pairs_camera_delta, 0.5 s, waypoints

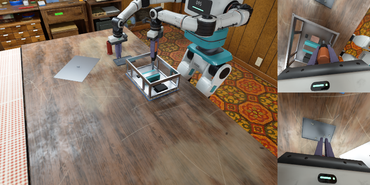R -151 -274 1434, -4 72 70, -84 35 -41, 9. L 99 -249 1235, -1 76 65, 51 -56 65, 34. Base. Camera 1522, 0 -76 -65

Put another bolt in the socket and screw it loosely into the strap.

R: position x=-2 y=+15 z=+14 rotation rx=-0.5 ry=+0.0 rz=+0.0 grip=+1 | L: position x=+0 y=+4 z=+3 rotation rx=+0.1 ry=+0.1 rz=+0.0 grip=-10 | base forward=+0 left=+0 turn_left=+0.0
